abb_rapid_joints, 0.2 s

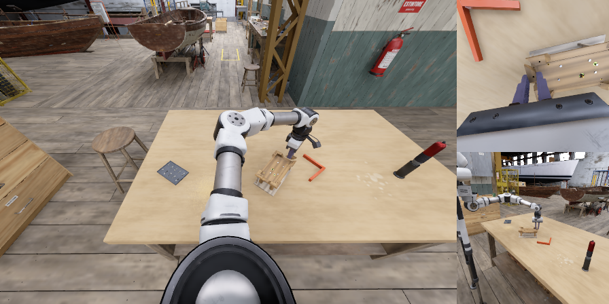R joints -4 98 106 72 77 77 64, 776 -317 108, 0 0 -100, -77 64 0, 16. Torso joints 642. Base. Head 0 46. Camera 250 0 674, 69 0 -72, 0 -100 0
MoveAbsJ [-3.9,97.9,106.1,72.3,77.4,77.3,64.0], vmax, fine, tool0;
g_MoveTo 16.1;
Set_torso [641.9];
Set_base [0.0,0.0,0.0];
Set_head [-0.1,46.1];

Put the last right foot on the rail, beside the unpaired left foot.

MoveAbsJ [-3.9,97.9,106.1,72.2,77.5,77.4,64.4], vmax, fine, tool0;
g_MoveTo 7.6;
